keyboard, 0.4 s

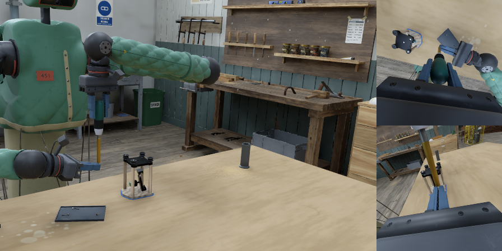R -278 436 1155, 75 22 63, 64 0 -77, 2. L -269 262 1162, -1 100 0, -73 0 -68, 34. Camera 1344, 1 24 97, 100 -5 0

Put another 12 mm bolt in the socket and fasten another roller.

R> x1 L> a1 f1 q10 x10
